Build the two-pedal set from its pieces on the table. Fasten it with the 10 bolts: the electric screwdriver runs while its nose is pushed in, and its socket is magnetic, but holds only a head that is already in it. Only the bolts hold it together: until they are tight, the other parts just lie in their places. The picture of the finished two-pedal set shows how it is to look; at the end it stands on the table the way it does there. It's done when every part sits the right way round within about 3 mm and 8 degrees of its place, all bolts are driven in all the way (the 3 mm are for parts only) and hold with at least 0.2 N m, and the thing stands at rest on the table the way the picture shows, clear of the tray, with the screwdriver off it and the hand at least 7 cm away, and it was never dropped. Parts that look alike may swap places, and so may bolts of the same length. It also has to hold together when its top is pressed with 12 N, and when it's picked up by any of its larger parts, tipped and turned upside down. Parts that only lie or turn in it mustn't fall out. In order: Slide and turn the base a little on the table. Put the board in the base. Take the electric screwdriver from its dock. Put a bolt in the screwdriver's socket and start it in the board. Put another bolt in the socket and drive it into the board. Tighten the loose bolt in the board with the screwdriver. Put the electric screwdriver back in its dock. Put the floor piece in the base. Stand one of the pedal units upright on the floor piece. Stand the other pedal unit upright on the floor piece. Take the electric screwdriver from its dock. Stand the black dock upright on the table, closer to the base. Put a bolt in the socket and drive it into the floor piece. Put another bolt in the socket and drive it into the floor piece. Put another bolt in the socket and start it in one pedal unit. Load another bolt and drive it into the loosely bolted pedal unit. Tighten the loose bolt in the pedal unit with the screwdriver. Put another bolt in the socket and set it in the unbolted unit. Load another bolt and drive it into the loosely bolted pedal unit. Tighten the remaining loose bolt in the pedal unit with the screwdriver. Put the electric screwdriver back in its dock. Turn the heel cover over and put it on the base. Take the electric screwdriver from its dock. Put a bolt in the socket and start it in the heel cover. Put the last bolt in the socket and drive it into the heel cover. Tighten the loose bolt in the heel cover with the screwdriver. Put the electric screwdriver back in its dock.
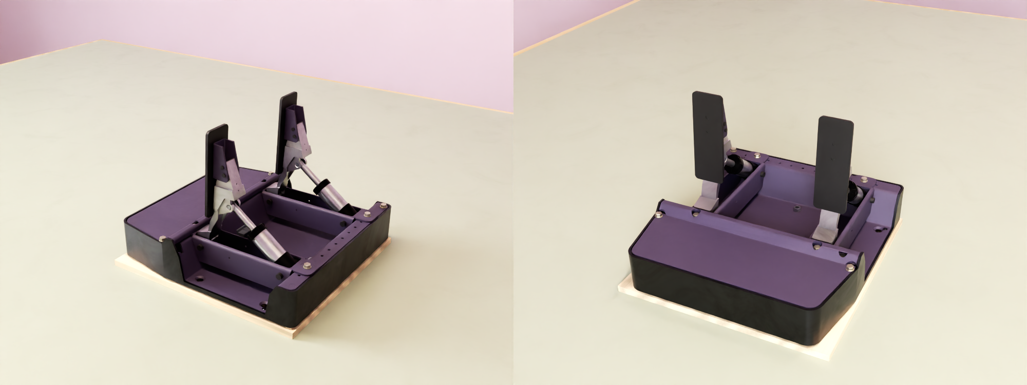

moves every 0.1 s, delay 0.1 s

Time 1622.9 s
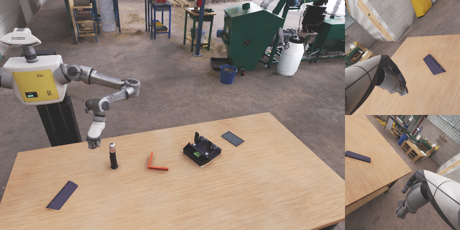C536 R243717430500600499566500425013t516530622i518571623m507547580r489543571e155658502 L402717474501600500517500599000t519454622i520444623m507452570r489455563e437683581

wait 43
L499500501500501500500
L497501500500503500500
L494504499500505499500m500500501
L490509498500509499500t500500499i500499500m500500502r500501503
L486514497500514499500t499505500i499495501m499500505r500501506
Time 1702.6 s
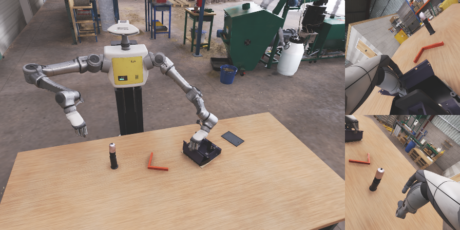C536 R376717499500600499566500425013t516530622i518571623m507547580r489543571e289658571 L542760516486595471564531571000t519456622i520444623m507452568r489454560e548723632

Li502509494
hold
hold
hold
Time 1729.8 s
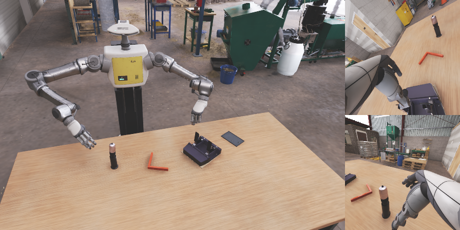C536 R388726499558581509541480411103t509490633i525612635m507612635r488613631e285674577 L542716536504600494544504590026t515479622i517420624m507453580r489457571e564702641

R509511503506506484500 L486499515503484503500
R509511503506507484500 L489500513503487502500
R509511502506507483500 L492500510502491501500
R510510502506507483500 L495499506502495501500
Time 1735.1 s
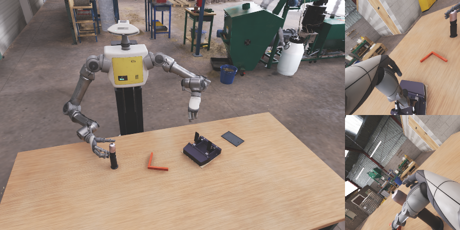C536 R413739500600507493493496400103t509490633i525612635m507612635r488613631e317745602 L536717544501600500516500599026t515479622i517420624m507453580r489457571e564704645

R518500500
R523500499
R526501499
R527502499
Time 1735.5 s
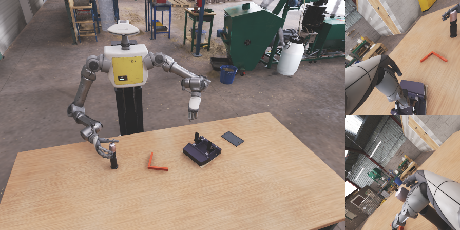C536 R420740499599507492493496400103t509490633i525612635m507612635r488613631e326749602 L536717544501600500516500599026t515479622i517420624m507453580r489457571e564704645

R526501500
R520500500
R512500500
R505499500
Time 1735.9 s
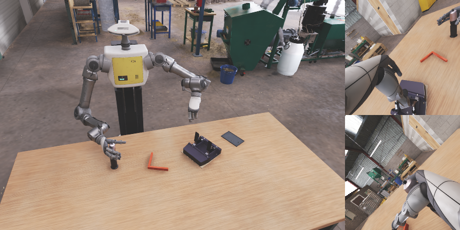C536 R430740498599507492493496400103t509490633i525612635m507612635r488613631e337753601 L536717544501600500516500599026t515479622i517420624m507453580r489457571e564704645

R502500500
R501500501499500500500
R501499501
hold
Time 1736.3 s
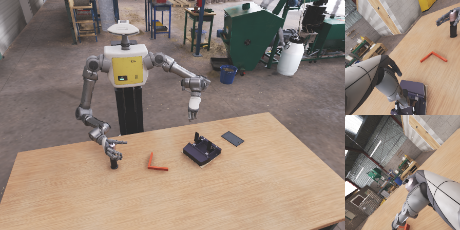C536 R432741498599507492492495400103t509490633i525612635m507612635r488613631e338753601 L536716544501600500516500599026t515479622i517420624m507453580r489457571e564704645

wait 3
Rt501505501i500490503m500497500
Rt504525504i498455497m499476497r500484502
Rt509554496i497432470m499438472r499446489
Rt512562485i498447438m499439448r500430458
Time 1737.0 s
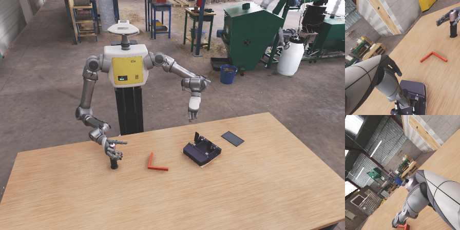C536 R432740498599507492492495400064t511506636i523579636m506595633r488602633e338753601 L536716544501600500516500599026t515479622i517420624m507453580r489457571e564704645

Rt510551478i499482440m501463442r501451434
Rt506527483i500503470m500491464r502482451
Rt503514488i501507487m500499487r501499479
Rt503512488i501506486m500501489r501502487
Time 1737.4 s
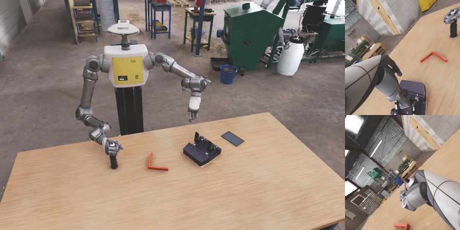C536 R432740498599507492493495400000t522561620i522540580m506541582r489538578e339753601 L536717544501600500516500599026t515479622i517420624m507453580r489457571e564704645

Rt503512490i501508487m500501488r500503486
Rt501506496i500508484m500502487r500503485
Rt501504498i501509485m500502486r500504484
R498499502501501501500i501509483m500503485r500505483
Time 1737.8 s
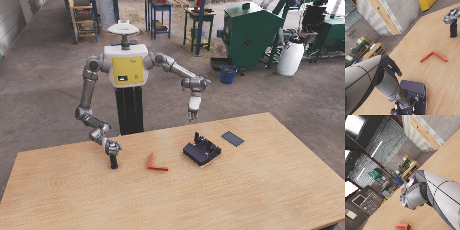C536 R432740498600506493493495400000t522564615i522541580m506541581r489537576e338753600 L536717544501600500516500599026t515479622i517420624m507453580r489457571e564704645

R499497501i501510484m501504484r500507482
R499494501i501510483m501505483
R499487501m500506483r500508482
R498480501i501511483
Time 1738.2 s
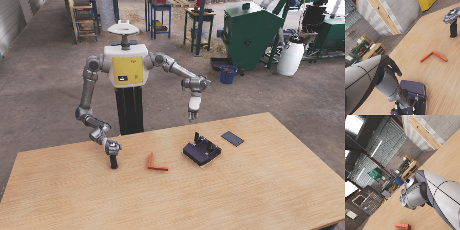C536 R433739497600506493493495400000t522562616i522539579m506539579r490535574e339753601 L536717544501600500516500599026t515479622i517420624m507453580r489457571e564704645

R498472501i501511483m500506483
R498466501m501506482r500508482
R498460501i500511483
R498456502i500511483m500507482r500508482e504494485
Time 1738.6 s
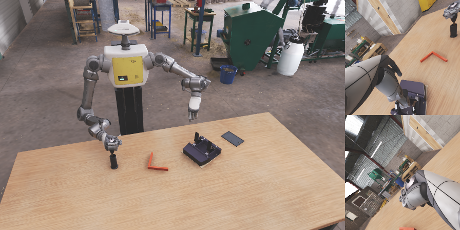C536 R433729498600506492492496400000t522562616i522538578m506539578r490534573e342754600 L536717544501600500516500599026t515479622i517420624m507453580r489457571e564704645

R497453501m500507482
R497451500i501511483r501509482
R498452500
R500456501m501507482
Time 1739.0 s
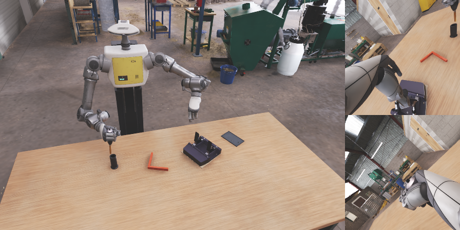C536 R432708498599506492492496400000t522561616i521538577m506538577r490533571e344750591 L536717544501600500516500599026t515479622i517420624m507453580r489457571e564704645

R500466501
R500478501
R499489501499500501500
R499495501
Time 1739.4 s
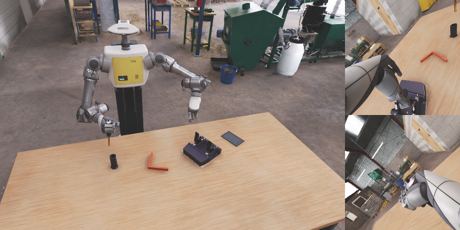C536 R433697497599507492492496400000t522561616i521537577m506537577r490533571e345748587 L536717544501600500516500599026t515479622i517420624m507453580r489457571e564704645

R499498501500500501500
hold
hold
Ri500512483
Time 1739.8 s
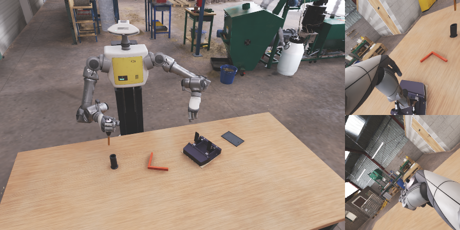C536 R433696497599507492492495400000t522561616i521537577m506537577r490533571e346748586 L536717544501600500516500599026t515479622i517420624m507453580r489457571e564704645

Rm500508482
hold
hold
hold
hold
hold
hold
Ri501512484
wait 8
B500504500
Rr500510484 B500511500
B500519500
B499526500
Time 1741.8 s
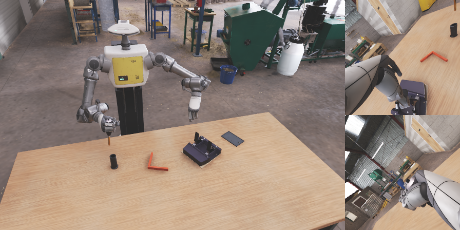C536 R434696498599507492492495400000t522561616i521537577m506537577r490533571e347748587 L537716544501600500516500599026t515479622i517420624m507453580r489457571e566704646

B499533500
B500539499
B500545499
B499550499
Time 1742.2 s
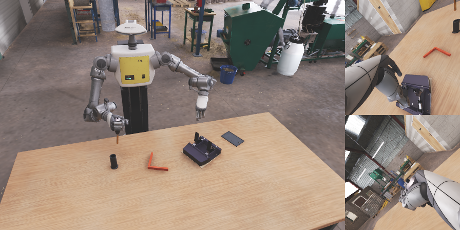C536 R447696502599507492492495400000t522561616i521537577m506537577r490533571e360748590 L550716548501600500516500599026t515479622i517420624m507453580r489457571e578704649

B499556500
B499561500
B499565500
B499568499
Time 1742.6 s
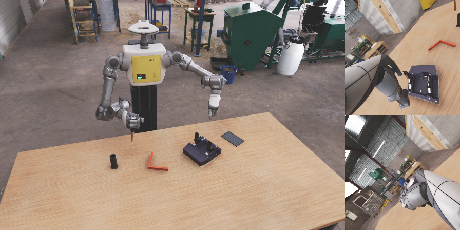C536 R469696508599507492492495400000t522561616i521537577m506537577r490533571e382748596 L572716554501600500516500599026t515479622i517420624m507453580r489457571e601704655

Rr501510484 B499571499
B499573499
B499573500
B499574500
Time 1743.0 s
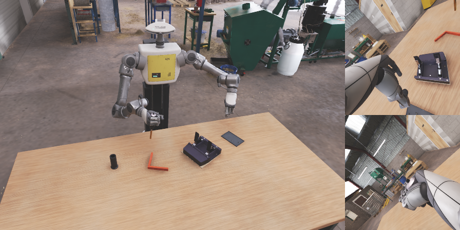C536 R501696516599507491492495400000t522561616i521537577m506537577r490533571e418748606 L604717562501600500516500599026t515479622i517420624m507453580r489457571e636704665

B499573499
Ri500513485 B499572499
B499569499
Rm501508483 B499567500
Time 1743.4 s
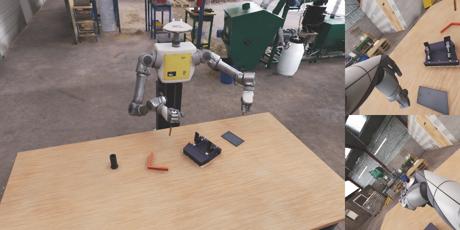C536 R527696523599507491491495400000t522561616i521537577m506537577r490533571e440748612 L630717569501600500517500599026t515479622i517420624m507453580r489457571e659704670

Rr500510484 B499564500
B499559499
B499554499
B499549500
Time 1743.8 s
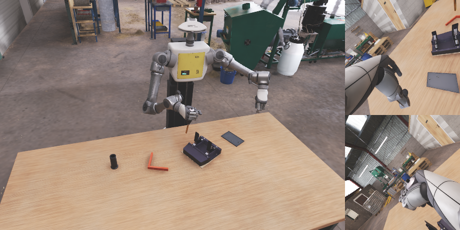C536 R553696530599507491491495401000t522561616i521537577m506537577r490533571e466748620 L656717576501600500517500599026t515479622i517420624m507453580r489457571e685704677

B499543500
B500536499
B500530500
B500523500
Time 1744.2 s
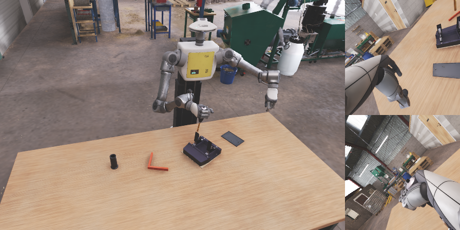C536 R570696535599507491491495401000t522561616i521537577m506537577r490533571e484748625 L674717581501600500517500599026t515479622i517420624m507453580r489457571e703704682

Ri501512485 B500515500
B500508500
hold
hold
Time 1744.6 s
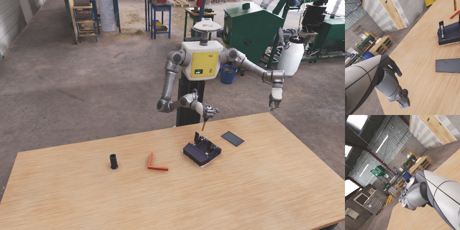C536 R577696537599507491491495401000t522561616i521537577m506537577r490533571e491748626 L681717583501600500517500599026t515479622i517420624m507453580r489457571e709704683

Rm500508483
hold
hold
Rr500510485
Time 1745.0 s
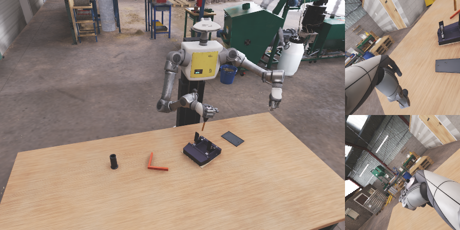C536 R577696537599507491491495401000t522561616i521537577m506537577r490533571e491748626 L681717583501600500517500599026t515479622i517420624m507453580r489457571e710704684

hold
hold
hold
hold
hold
hold
hold
hold
hold
hold
hold
hold
hold
hold
hold
hold
hold
hold
Rr501510484
hold
hold
hold
hold
hold
hold
Rr500510484
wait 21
Rm501508482
hold
hold
hold
hold
hold
hold
hold
hold
hold
hold
L497500500500502500500
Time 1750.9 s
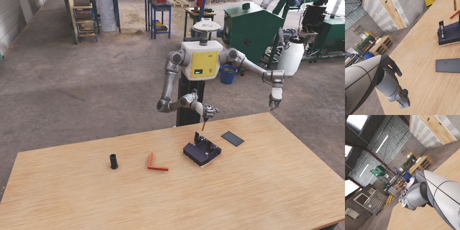C536 R577696537599507491491495401000t522561616i521537577m506537577r490533571e491748626 L681717583501600500517500599026t515479622i517420624m507453580r489457571e710704684

L495503499500504500500t500499500i500501500
L492507498500508500500t501496500i501505500
L488510497499512501500t501492500i501508500
Rm500508483 L485512496499515501500t501490500i501510500
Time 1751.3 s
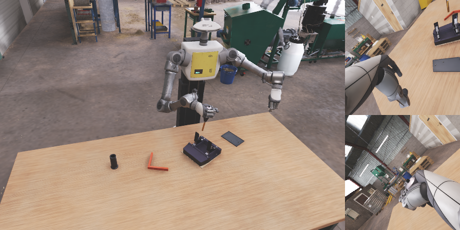C536 R577696537599507491491495401000t522561616i521537577m506537577r490533571e491748626 L679719582501600500525500597022t515476622i517423624m507453580r489457571e709705683

L484514495500517501500t501495500i501505500
L482515494500519501500t501495500i501505500
L481516494500519501500t500498499i500503499
Ri501513485 L480516494499519501500t500495499i500506498m500500498r500500498
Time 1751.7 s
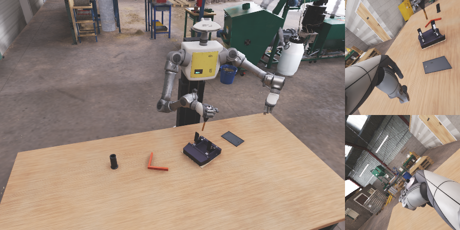C536 R577696537599507491491495401000t522561616i521537577m506537577r490533571e491748626 L671726579499600500552501585009t517467622i518431624m507453580r489457571e707707679

L481516494500519501500t501492498i501508497m500500496r500500497
L481516494500519501500t500493499r500500497
L481516494500519500500t499502501i499497502m500500502r500500502
L481515495500519500500m500500502
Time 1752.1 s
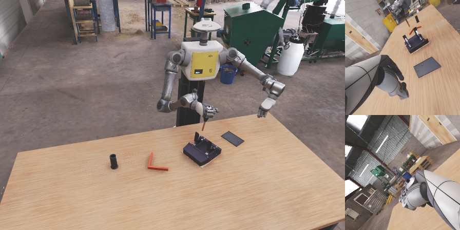C536 R577696537599507491491495401000t522561616i521537577m506537577r490533571e491748626 L663734576498600500574501568000t518462621i519437622m507454577r489457569e704709673

L481514495500518501500t499505501i499495502m500500502
L481515495501518501500m500499502
L481515495501519500500
L481516495500519500500
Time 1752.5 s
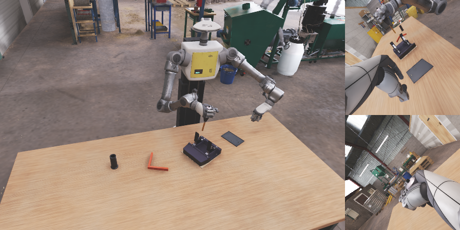C536 R577696537599507491491495401000t522561616i521537577m506537577r490533571e491748626 L656740574498600502588501548008t517466622i518432624m507453580r489456571e701711667

L482515494500518500500
L482515494501518500500
L481515495501519500500
L481516495501519500500
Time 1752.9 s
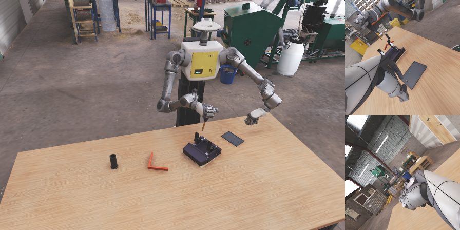C536 R577696537599507491491495401000t522561616i521537577m506537577r490533571e491748626 L648747572498600503597501523008t517466622i518432624m507453580r489456571e695712658

L481516495501519500500
L482516495501519500500
L482515495501519499500
L482515495501518499500
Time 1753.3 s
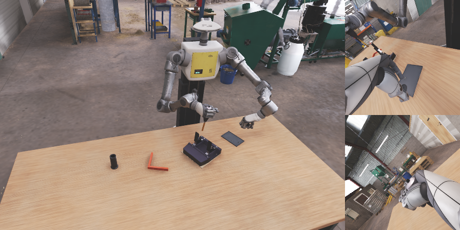C536 R577696537599507491491495401000t522561616i521537577m506537577r490533571e491748626 L641755570499600505600501494008t517466622i518432624m507453580r489456571e688712648

L481516495501518499500
L481516495501519499500
L481515495501519499500
L483514495501517499500
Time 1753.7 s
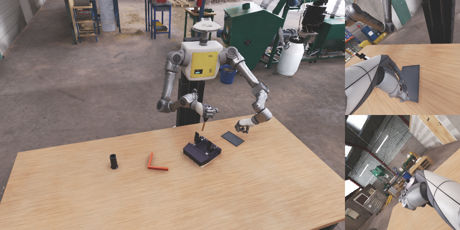C536 R577696537599507491491495401000t522561616i521537577m506537577r490533571e491748626 L633762567501600507594501467008t517466622i518432624m507453580r489456571e678712637

L485513496500515499500
L488509498500511499500
L492506499500507499500
L496502500500504499500
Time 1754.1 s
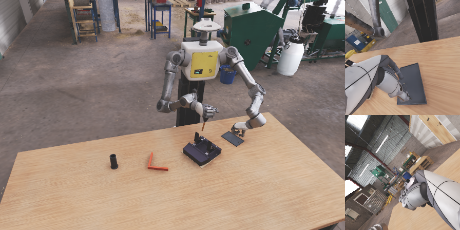C536 R577696537599507491491495401000t522561616i521537577m506537577r490533571e491748626 L627767565504600507586500449008t517466622i518432624m507453580r489456571e667711629

hold
hold
hold
hold
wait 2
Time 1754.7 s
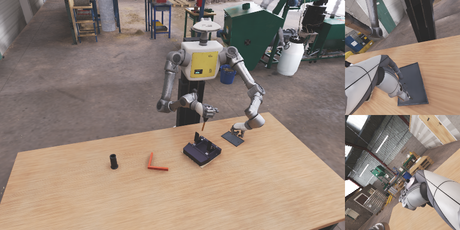C536 R577696537599507491491495401000t522561616i521537577m506537577r490533571e491748626 L626768565505600507585500447008t517466622i518432624m507453580r489456571e666711628

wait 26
Rm501508482
L500500501
L501505501500501500500
L501510501499503500500
L501517500499505500500
Rr499510484 L501521500500505500500
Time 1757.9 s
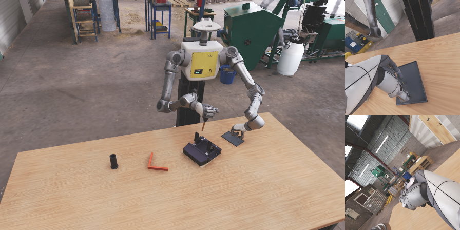C536 R577696537599507491491495401000t522561616i521537577m506537577r490533571e491748626 L627771565505600506584500445008t517466622i518432624m507453580r489456571e665711628

L501517500500503500500
L500510501
hold
L500500502
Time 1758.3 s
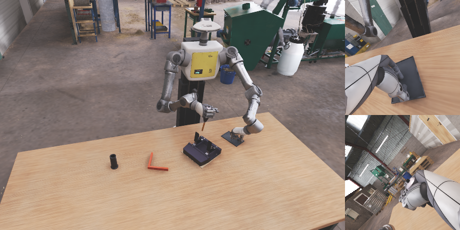C536 R577696537599507491491495401000t522561616i521537577m506537577r490533571e491748626 L627778565505600507581500442008t517466622i518432624m507453580r489456571e661712627

Rr500510485
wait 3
Rm500508483
Rr501510484
L499502502
L498504502
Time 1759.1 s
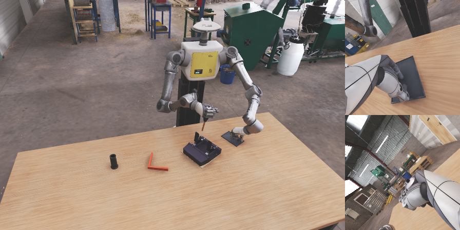C536 R577696537599507491491495401000t522561616i521537577m506537577r490533571e491748626 L627778565505600506581500442008t517466622i518432624m507453580r489456571e661712627

L495504501
L492502500
L490500499
L490499497
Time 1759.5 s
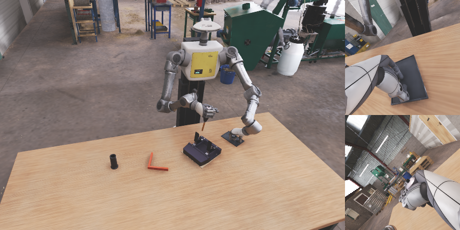C536 R577696537599507491491495401000t522561616i521537577m506537577r490533571e491748626 L624780564505600507581500442008t517466622i518432624m507453580r489456571e659713626

L491498494
L493498492
Ri500513485 L496498490499501500500
L499498491
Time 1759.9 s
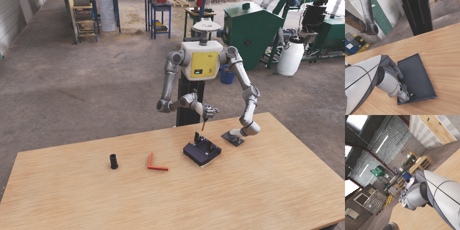C536 R577696537599507491491495401000t522561616i521537577m506537577r490533571e491748626 L621779561505600506581500442008t517466622i518432624m507453580r489456571e653711623

L500494494
L500489497t500498500i500503500
L500480502t500497499i500504498m500500499r500500499
L499474507t500494498i501507497m500500497r500500497
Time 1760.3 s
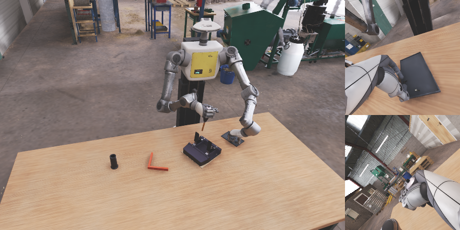C536 R577696537599507491491495401000t522561616i521538577m506537577r490533571e491748626 L621775559505600506581500441006t517465622i518434624m507453580r489456571e653709621

L500476508t500499500i500501500m500500501r500500501
L500483507t500501501m500500501r500500501
Ri501513485 L500491504m500500502
Li500499500
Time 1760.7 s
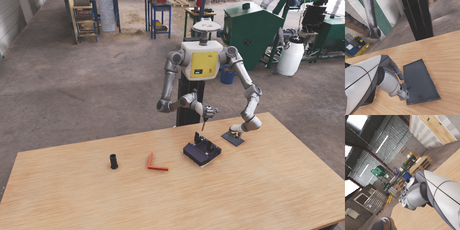C536 R577696537599507491491495401000t522561616i521538577m506537577r490533571e491748626 L621768561505600506581499441004t517464622i518435624m507453580r489456571e658709623

hold
hold
Rr500510485
hold
hold
hold
hold
hold
hold
hold
hold
hold
Ri501512485
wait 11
Rm501508482
hold
hold
hold
hold
hold
Rr500510484
hold
hold
hold
hold
Rm500508483
L500500502500499500500
L500505502500497500500
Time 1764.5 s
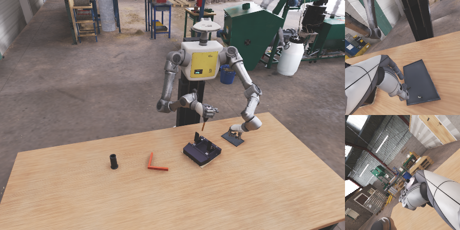C536 R577696537599507491491495401000t522561616i521537577m506537577r490533571e491748626 L621768561505600506581500441005t517464622i519434623m507453580r489456571e658709623

L501512501500495500500
L500519500500493500500
L500521500500493500500
L500516501500495500500
